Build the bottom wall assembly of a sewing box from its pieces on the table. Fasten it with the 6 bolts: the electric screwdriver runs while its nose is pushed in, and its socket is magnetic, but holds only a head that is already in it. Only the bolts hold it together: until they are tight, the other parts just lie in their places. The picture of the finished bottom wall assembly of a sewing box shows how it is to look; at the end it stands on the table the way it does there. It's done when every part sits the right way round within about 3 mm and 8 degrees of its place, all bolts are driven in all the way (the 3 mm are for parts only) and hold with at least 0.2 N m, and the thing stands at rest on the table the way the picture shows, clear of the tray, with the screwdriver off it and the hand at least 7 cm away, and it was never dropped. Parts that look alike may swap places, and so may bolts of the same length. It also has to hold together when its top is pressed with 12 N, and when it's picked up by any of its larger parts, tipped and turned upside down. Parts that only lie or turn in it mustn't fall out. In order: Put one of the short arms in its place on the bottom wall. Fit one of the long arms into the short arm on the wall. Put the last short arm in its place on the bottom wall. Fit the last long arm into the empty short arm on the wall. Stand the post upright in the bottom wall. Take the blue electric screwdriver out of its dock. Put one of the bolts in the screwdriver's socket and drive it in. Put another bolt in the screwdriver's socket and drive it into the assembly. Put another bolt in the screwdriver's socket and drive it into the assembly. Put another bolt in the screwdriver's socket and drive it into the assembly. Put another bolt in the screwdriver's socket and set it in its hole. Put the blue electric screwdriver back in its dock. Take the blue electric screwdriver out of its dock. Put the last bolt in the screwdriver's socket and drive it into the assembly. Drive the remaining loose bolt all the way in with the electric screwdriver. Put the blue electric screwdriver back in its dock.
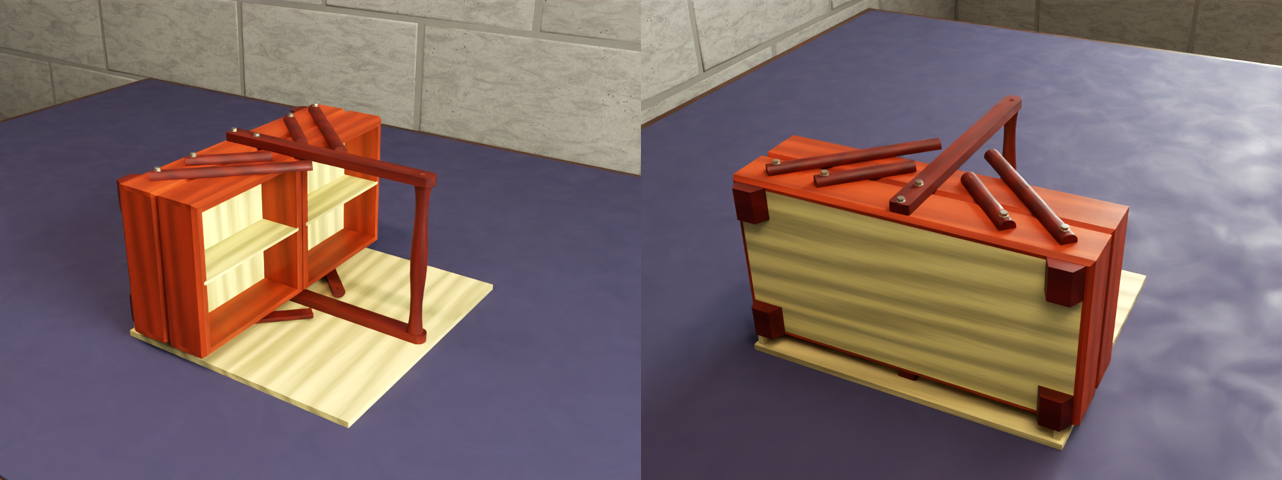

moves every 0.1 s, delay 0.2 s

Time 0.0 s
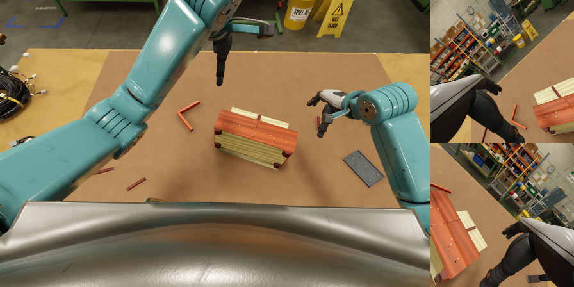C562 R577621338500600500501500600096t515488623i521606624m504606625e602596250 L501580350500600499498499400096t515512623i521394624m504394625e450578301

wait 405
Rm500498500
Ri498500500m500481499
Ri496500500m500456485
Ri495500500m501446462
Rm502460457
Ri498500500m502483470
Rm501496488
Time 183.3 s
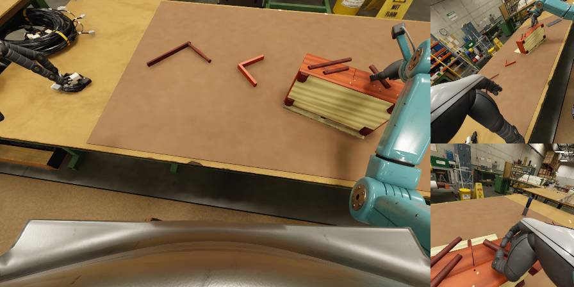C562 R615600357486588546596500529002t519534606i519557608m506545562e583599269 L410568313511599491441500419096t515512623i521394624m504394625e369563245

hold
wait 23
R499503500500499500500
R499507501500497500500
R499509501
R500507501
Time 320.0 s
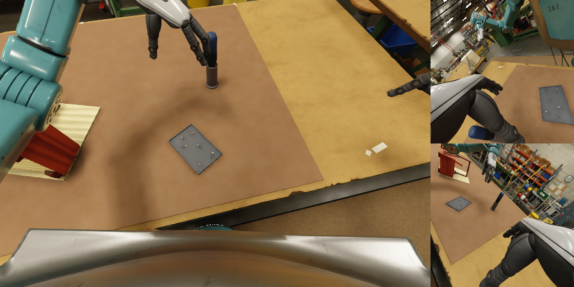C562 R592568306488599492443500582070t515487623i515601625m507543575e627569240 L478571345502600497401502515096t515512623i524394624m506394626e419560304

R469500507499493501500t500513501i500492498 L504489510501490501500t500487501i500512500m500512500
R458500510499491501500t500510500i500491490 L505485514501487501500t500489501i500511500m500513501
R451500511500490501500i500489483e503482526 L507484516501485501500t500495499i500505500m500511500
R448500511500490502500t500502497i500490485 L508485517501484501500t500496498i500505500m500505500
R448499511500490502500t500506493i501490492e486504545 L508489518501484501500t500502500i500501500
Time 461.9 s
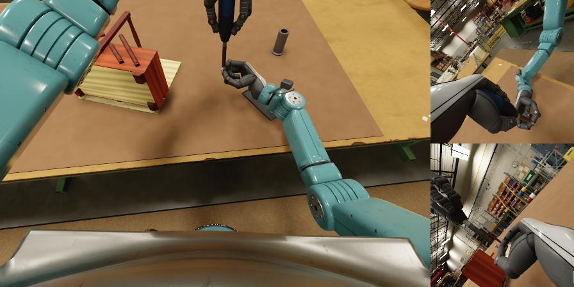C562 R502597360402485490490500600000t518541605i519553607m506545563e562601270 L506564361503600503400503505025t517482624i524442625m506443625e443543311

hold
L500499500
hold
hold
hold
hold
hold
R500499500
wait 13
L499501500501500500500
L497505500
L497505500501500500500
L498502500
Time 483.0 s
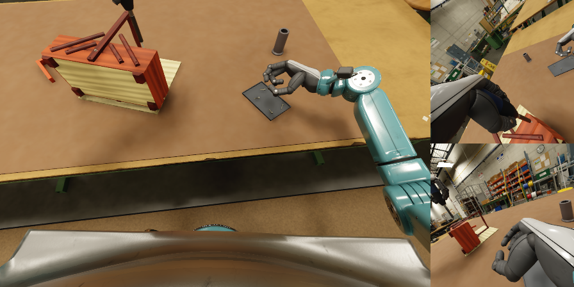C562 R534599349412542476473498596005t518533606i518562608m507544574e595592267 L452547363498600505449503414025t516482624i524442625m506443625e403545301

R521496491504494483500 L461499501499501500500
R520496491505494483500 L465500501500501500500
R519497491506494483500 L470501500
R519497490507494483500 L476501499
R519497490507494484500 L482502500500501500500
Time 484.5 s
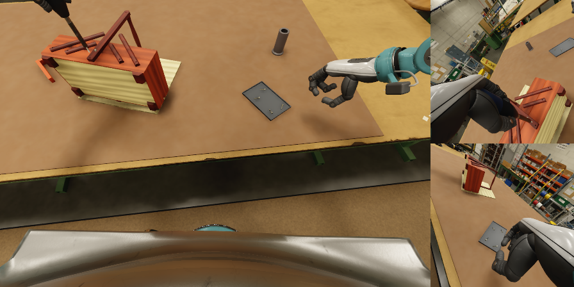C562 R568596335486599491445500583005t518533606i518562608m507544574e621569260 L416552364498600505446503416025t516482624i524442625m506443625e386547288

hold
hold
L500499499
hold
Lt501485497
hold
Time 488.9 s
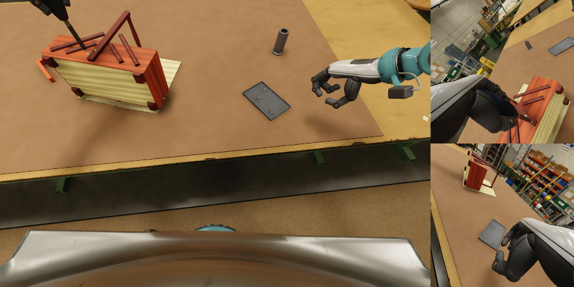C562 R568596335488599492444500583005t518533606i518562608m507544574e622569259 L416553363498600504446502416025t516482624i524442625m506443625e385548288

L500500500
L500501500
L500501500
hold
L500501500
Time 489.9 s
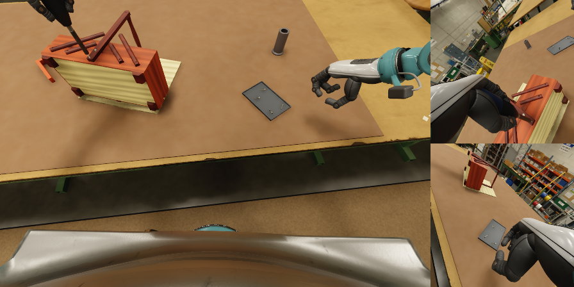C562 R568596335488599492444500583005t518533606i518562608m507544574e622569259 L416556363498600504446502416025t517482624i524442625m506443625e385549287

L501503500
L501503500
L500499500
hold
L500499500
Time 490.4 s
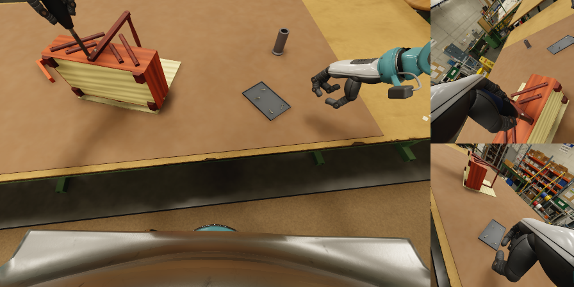C562 R568596335488599492444500583005t518533606i518562608m507544574e622569259 L416557363498600504446502416025t516482624i524442625m506443625e385550286

hold
hold
hold
hold
hold
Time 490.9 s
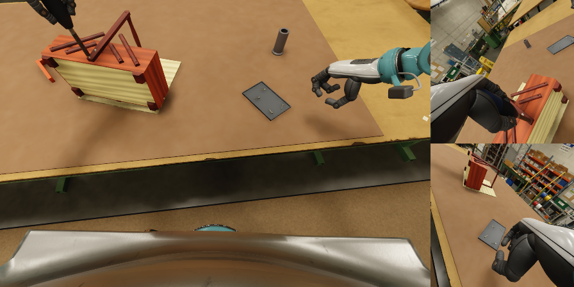C562 R568596335488599492444500583005t518533606i518562608m507544574e622569259 L416557363498600504446502416025t516482624i524442625m506443625e385550286

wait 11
Lt500484497
L500501500t501475494i498511496m500513493
L500504500t501473493i498512495m500514492
L500507500
L500509500m498515492
L500510500499501499500
L500511500i497510496
L500512500m501513493
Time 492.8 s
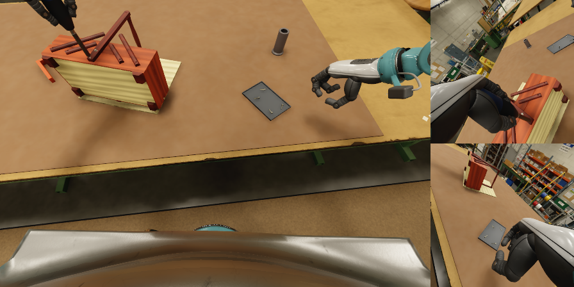C562 R568596335488599492444500583005t518533606i518562608m507544574e622569260 L416558363498600504446502416024t516482624i525442625m507443625e384551286

L500514501t502473493m501512493
Li497512496m500512494
L500515501
hold
L499516501
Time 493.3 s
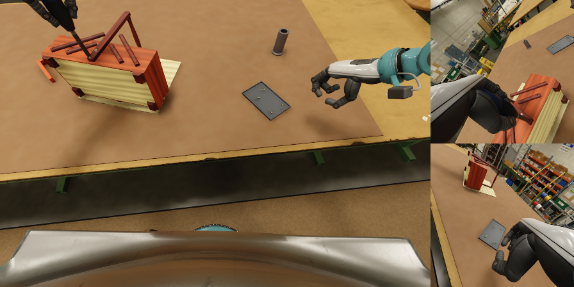C562 R568596335488599492444500583005t518533606i518562608m507544574e621569260 L416558363498600505446503416024t516482624i525443625m505443625e384551286

hold
hold
L499516501499501500500
hold
hold
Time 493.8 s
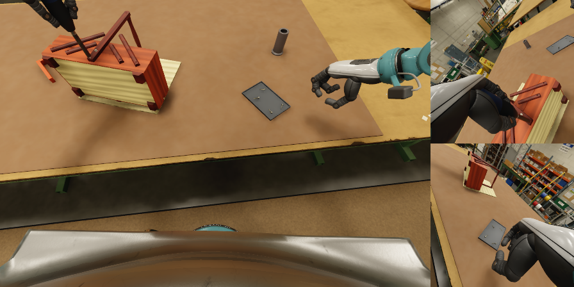C562 R568596335488599492444500583005t518533606i518562608m507544574e621569260 L416558363498600504446503416024t516482624i524443625m505444625e384551286

hold
hold
hold
L499516501
hold
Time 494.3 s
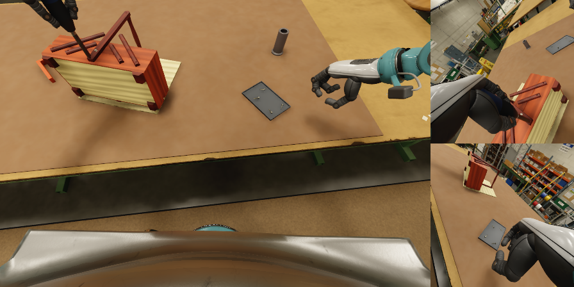C562 R568596335488599492444500583005t518533606i518562608m507544574e621569260 L416559363498600505445503417024t516482624i524443625m505444625e384551286

hold
hold
L499516501
hold
hold
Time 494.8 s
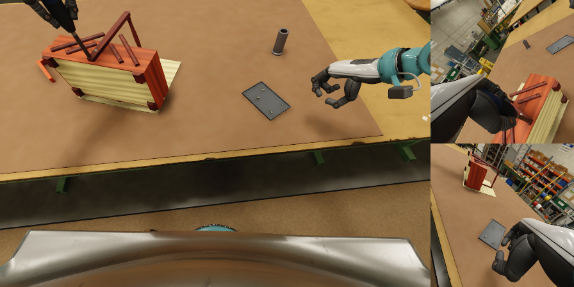C562 R568596335488599492444500583005t518533606i518562608m507544574e621569260 L416559363498600505445503417024t516482624i524443625m505444625e384551286

L500516501499501500500
hold
L499516501
Li497511495
L499516501
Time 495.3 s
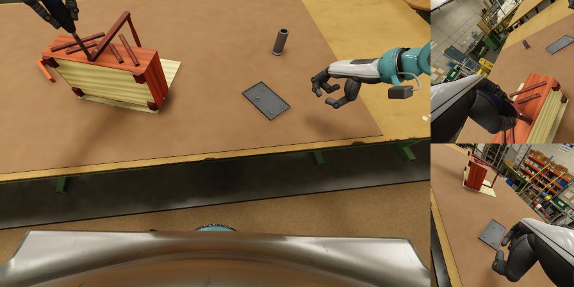C562 R568596335488599492444500583005t518533606i518562608m507544574e621569260 L416559363498600505444503417024t516482624i524443625m505444625e384552286

hold
hold
L499516502
hold
L499517501
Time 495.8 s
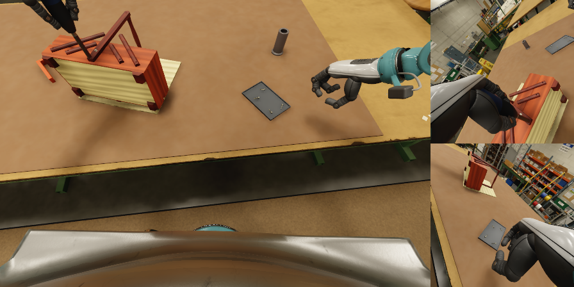C562 R568596335488599492444500583005t518533606i518562608m507544574e621569260 L416559363498600505444503417024t516482624i524443625m505444625e384552285

hold
L499516501498501500500
hold
hold
L499516501
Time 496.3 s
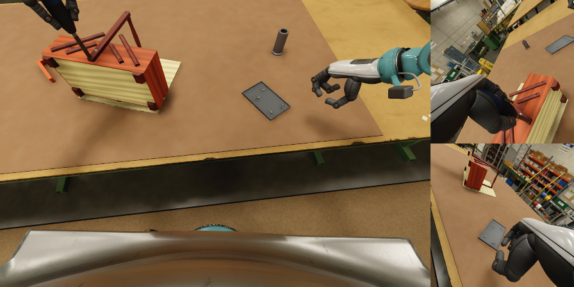C562 R568596335488599492444500583005t518533606i518562608m507544574e621569260 L416560363498600505444503417024t516482624i524443625m505444625e384552286

hold
L499517501
hold
hold
L500516501499501500500
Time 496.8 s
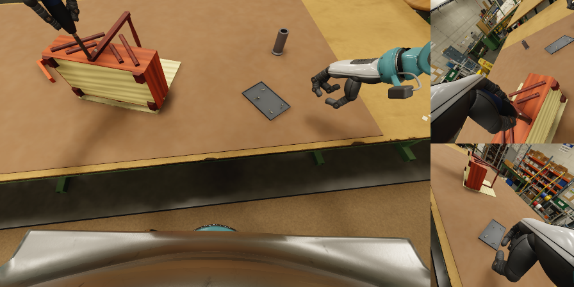C562 R568596335488599492444500583005t518533606i518562608m507544574e621569260 L416560363499600505444503417024t516482624i524443625m505444625e384552286

L499501502499500500500
hold
L499502501500500499500
Lt500473493
Lt499473493
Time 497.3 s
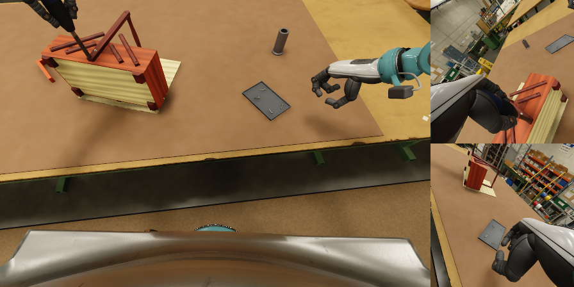C562 R568596335488599492444500583005t518533606i518562608m507544574e622569259 L416559363498600504444502417024t518482624i524442625m505444625e384551286

L500504501
hold
hold
hold
L500502501t499476494i498511496m501510494
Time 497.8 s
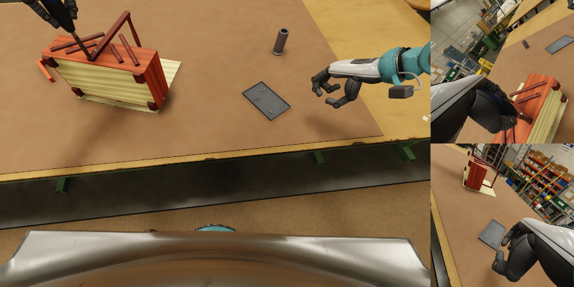C562 R568596335488599492444500583005t518533606i518562608m507544574e622569260 L416559363498600504444503417024t518482624i524442625m505444625e384551285

L500499501t499478495i498510497m501509495
L500497501t499480496i498509497
L500496501t499481496i498508497m500508495
L501493500t499482497m499508496
L501491500t499483497
L500489500
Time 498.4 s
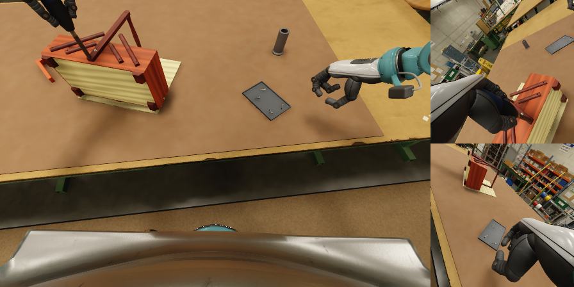C562 R568596335488599492444500583005t518533606i518562608m507544574e622569259 L416558363498600504444502417025t518482624i524442625m507443625e385551286

L500489500i498507497m500508496
L500487500t499484497
L501487499
L500489500
L500492500
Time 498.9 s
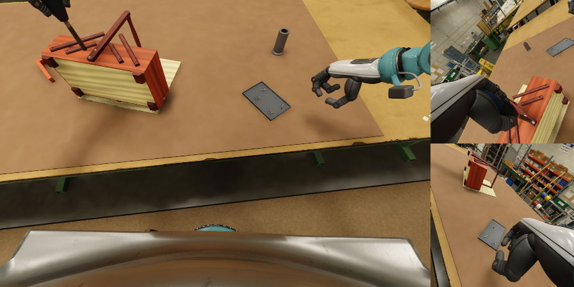C562 R568596335488599492444500583005t518533606i518562608m507544574e622569259 L416552363499600505444503417025t517482624i523441625m506443625e385548287

L500495500
hold
hold
hold
Li499507498
hold
Lt500485497
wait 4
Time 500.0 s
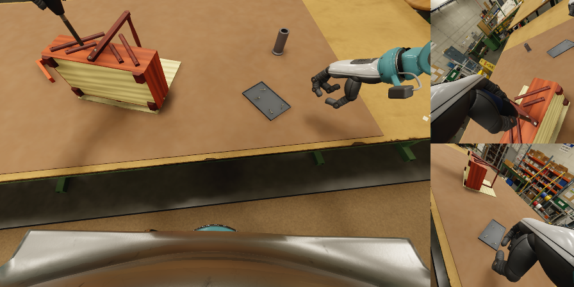C562 R568596335488599492444500583005t518533606i518562608m507544574e622569259 L416550363499600504444503417025t517482624i524441625m506443625e386546288

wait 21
Lt501485498
hold
hold
hold
hold
hold
Lt500485497
hold
hold
hold
hold
hold
hold
hold
hold
hold
hold
hold
hold
hold
Li499507498
hold
Lt499485497
hold
hold
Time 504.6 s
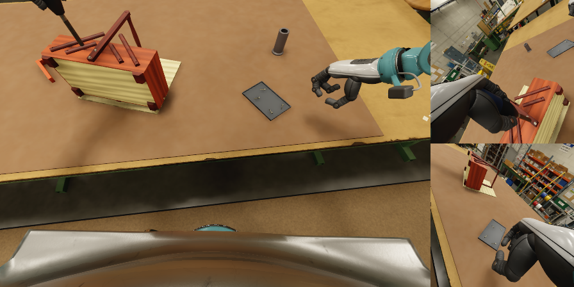C562 R568596335488599492444500583005t518533606i518562608m507544574e622569259 L416550363499600504444503417025t518482624i524441625m506443625e386546288

hold
hold
hold
hold
hold
hold
hold
Lt500485497
Lm500509495
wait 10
Lt501484498
hold
hold
hold
hold
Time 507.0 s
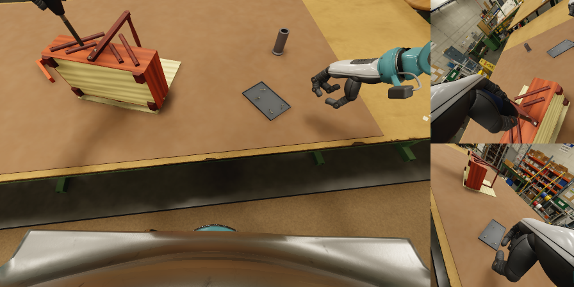C562 R568596335488599492444500583005t518533606i518562608m507544574e622569259 L416550363499600504444503417025t518482624i524442625m506443625e386546288

hold
hold
hold
hold
hold
Lt500485497
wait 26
Lm499508496
hold
hold
hold
hold
hold
hold
hold
hold
hold
hold
hold
hold
Lt499485498
hold
hold
hold
hold
R500496500 L500494499
R500488499e499489499 L500486498e504491500
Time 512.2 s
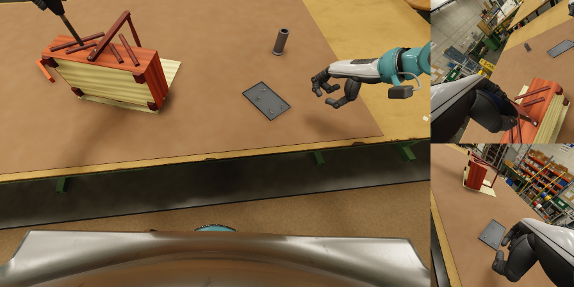C562 R568596335488599492444500583005t518533606i518562608m507544574e622569259 L416550363499600504444503417025t518482624i524442625m506443625e386546288

R500479499501500500500e498479497 L500477498501500500500e506482498
R500473499e496473497 L500471498e508474497
R500472499e495472498 L500471499e509472498
R500472500e495471498 L500472501e509471498
R500474500e494472498 L501474501t500485497e509472498
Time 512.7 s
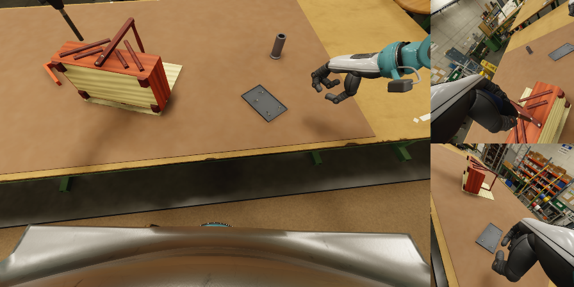C562 R568594339488599492444500583005t518533606i518562608m507544574e621568263 L416548366499600505444504417025t518482624i524442625m506443625e389546292

R500480500e493478498 L500479500e509477498
R501488500499500500500e493485498 L500488501
R500496501 Le506495500
L500500501499500500500
R500501500
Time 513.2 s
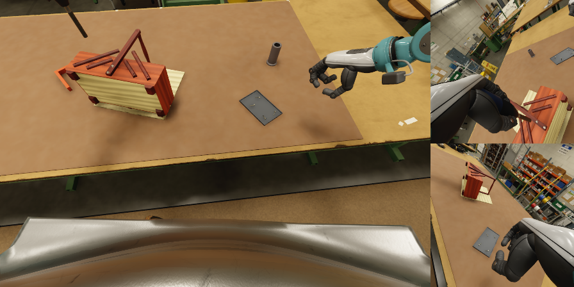C562 R569597343488599491444500583005t518533606i518562608m507544574e619570266 L416550371499600505444504417025t518482624i524442625m506443625e392548295

hold
hold
hold
hold
hold
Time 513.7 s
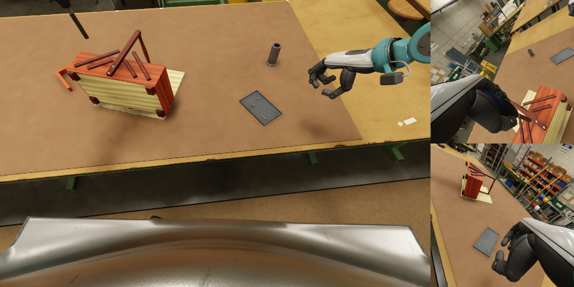C562 R569597343488599491444500583005t518533606i518562608m507544574e619570266 L416550371499600504444503417025t518482624i524442625m506443625e393548296

hold
B501499501
R500500500 B503493507
B508483518
B513472529
B518463539
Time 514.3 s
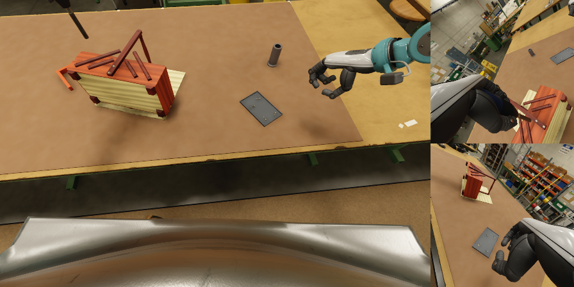C562 R569597343488599492444500583005t518533606i518562608m507544574e619570265 L416550371499600505444503417025t518482624i524442625m506443625e393548297

B522455547
B525449554
B528445558
B529443560
Li499507497 B529444560
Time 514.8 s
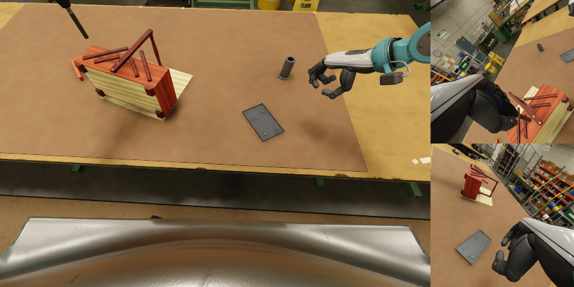C562 R569597343488599491444500583005t518533606i518562608m507544574e617570262 L416550371499600505444503417025t518482624i524442625m506443625e391548297

L500499500 B528446558
B526450554
B522455548
B518462540
B514471530
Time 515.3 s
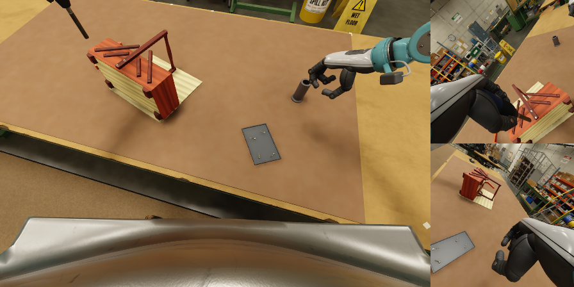C562 R568597343488599491444501583005t518533606i518562608m507544574e617570263 L416550371499600505444503417025t518482624i525442625m506443625e391548297

B509481520
B504492509
hold
Lt501485498
hold
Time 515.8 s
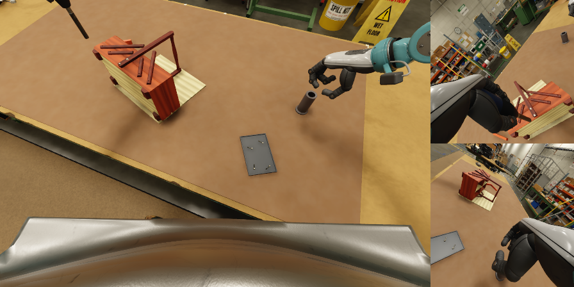C562 R568597343488599491444500583005t518533606i518562608m507544574e619570266 L416550371499600504444503417025t518482624i525442625m506443625e393548296

hold
hold
hold
hold
hold
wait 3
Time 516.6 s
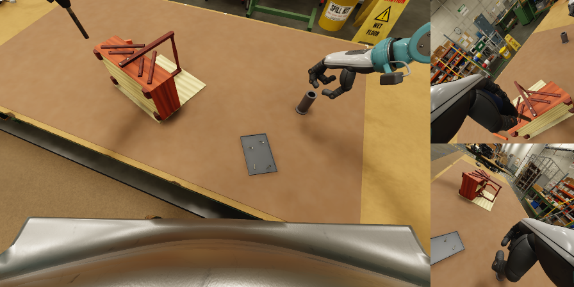C562 R569597343488599491444500583005t518533606i518562608m507544574e619570266 L416550371499600504444503417025t518482624i525441625m506443625e393548296

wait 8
R498502499500497500500 L504499499500502500500
R496505499500492500500 L508499499500504500500
R493508498499488501500 L514499498500507500500
R491511498499484501500 L518498497500508501500
R490512497499482501500 L521498497500509501500t500485498
R490513497499482501500 L523498497500510500500
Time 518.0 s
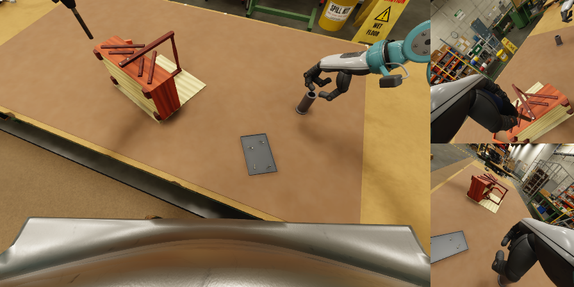C562 R566599342489599489434500575005t518533606i518562608m507544574e618571267 L420550370499600505438503421025t518482624i525441625m506443625e394548297

R489514497499482501500 L525499497500511500500
R487516497499481501500 L529499496500511500500
R485518496498481501500 L537499494500511500500
R484519496498481500500 L544499493500512500500
R483521495499482500500 L549499493500512500500
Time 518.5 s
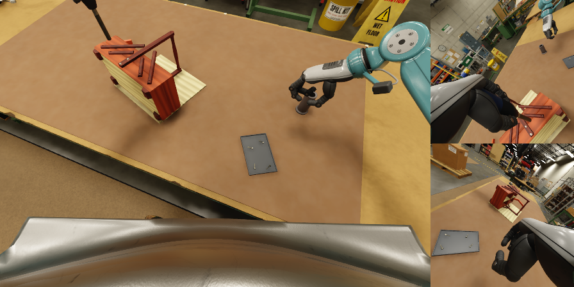C562 R560607340491598484412500548005t518533606i518562608m507544574e612574273 L433550369499600505425503434025t518482625i525441625m506443625e399548300

R482521495499482500500 L551499493500512500500
R482522494499481500500 L552499493500513500500
R482522495499481500500 L552499492500513499500
R481522495498482500500 L553499492500513499500
R481522495498482500500 L553499492500512500500
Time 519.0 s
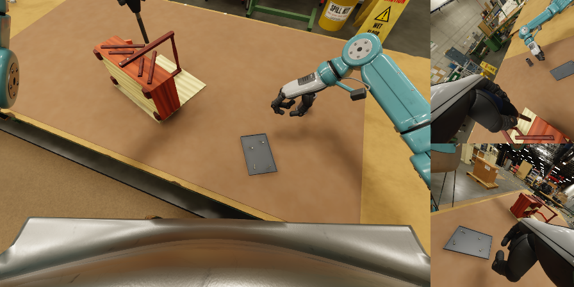C562 R551618337498598480401501516005t518533606i518562608m507544574e603578280 L460550365500600505412502453025t518482625i525441625m506443625e410549306

R481522495499482500500 L553499492500512500500
R481522495499482500500 L551501493500513500500
R482521495499482500500 L548507493500513499500e522492505
R484519496499482500500 L544515493500512499500e514492503
R485518496499483499500 L537526495500511500500
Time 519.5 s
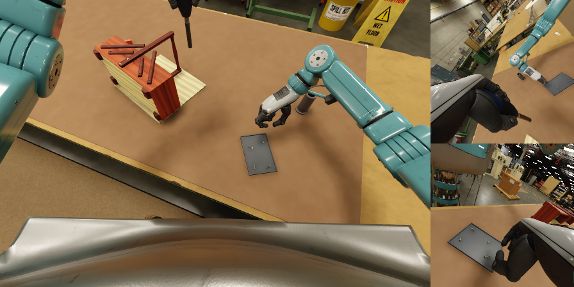C562 R541630335504597477402500482005t518533606i518562608m507544574e590580288 L487551361501600505403502475025t518482625i525441625m506443625e427547311

R485516497499485499500 L532534496500511500500
R487515496499486500500 L527540496500510500500
R488513497499487500500 L524539497500509499500
R491510497500490499500 L518531497500507499500
R494507498500493499500 L512520498501505500500
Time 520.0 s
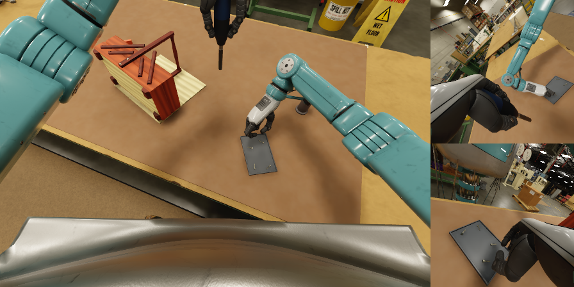C562 R534639333511597477411500455005t518533606i518562608m507544574e577579294 L505567359502600504400503494025t518482625i525441625m506443625e436549311

R497503499 L506509499
R499501500500499500500 L502502499
hold
hold
hold
hold
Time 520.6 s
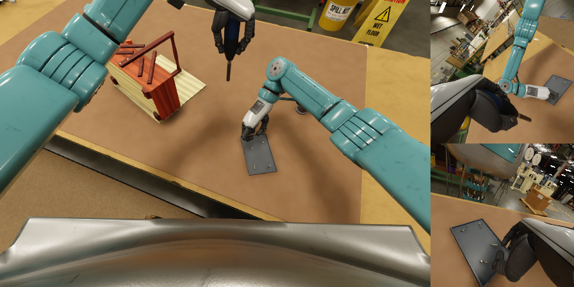C562 R532641332514597478415500447005t518533606i518562608m507544574e570579296 L510575358503600505400503500025t518482625i525441625m506443625e440554310

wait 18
Li498506498
Lt499485497
hold
Li499507498
hold
hold
hold
hold
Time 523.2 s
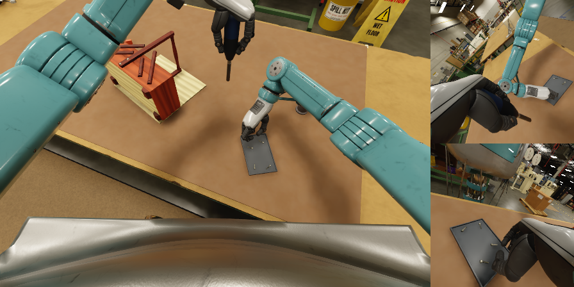C562 R532641332514597478415500447005t518533606i518562608m507544574e570579296 L510575358503600505400503500025t518482624i525441625m506443625e440554310

hold
hold
hold
hold
hold
hold
Lt500485498
hold
hold
Lt500485497
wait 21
Lt501485497
hold
R504503500500499500500
R509508500500497500500
R513512500500495500500
R514514500500495500500
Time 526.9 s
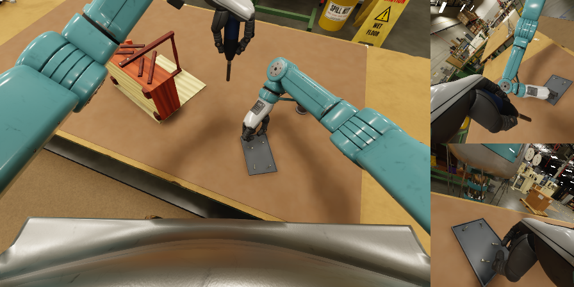C562 R533642332514597478416500446005t518533606i518562608m507544574e570579296 L510575358503600505400503500025t518482624i525441625m506443625e440554311

R511513500500496500500
R506512500
R502508500
hold
hold
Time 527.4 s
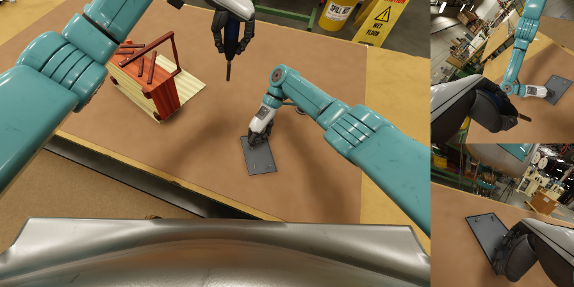C562 R539649332515596479419500441005t518533606i518562608m507544574e567578297 L510575358503600505400503500025t519482624i525441625m506443625e440554310

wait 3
Lt500486498
hold
hold
R500501500
R500502500
R499503500
R499504500
R499504500
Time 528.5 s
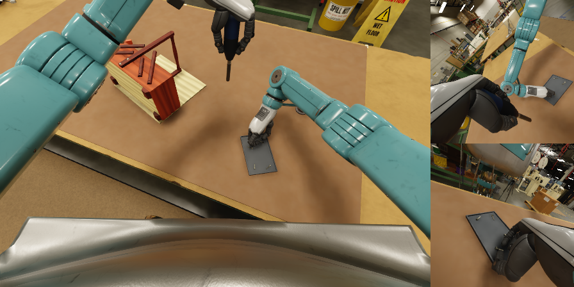C562 R539650332516597479419500441005t518533606i518562608m507544574e566578298 L510575358503600505400503500025t518482624i525442625m506443625e440554310

R498504498
R496504496t499499501i500500501
R495503495
R495503495i499501501
R495503495
